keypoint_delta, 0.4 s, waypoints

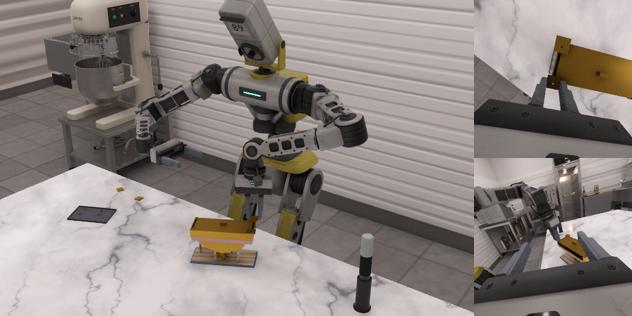R -171 772 1721, 78 0 -63, -63 0 -78, 92. L 39 893 1564, -2 98 -18, -99 1 15, 25. Base. Camera 1031, -1 41 91, 100 2 0

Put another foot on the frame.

R500500500 L499506500527500496478500503 B500500500
